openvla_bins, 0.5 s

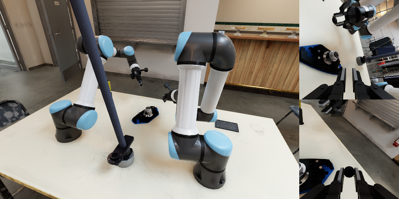R 123 -29 1134, -30 -3 95, 79 -57 23, 21. L -71 -130 1221, 30 75 -58, -31 -50 -81, 13. Camera 682, 1 -88 -48

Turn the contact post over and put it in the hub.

100 108 124 185 119 137 0 208 155 115 62 141 103 38
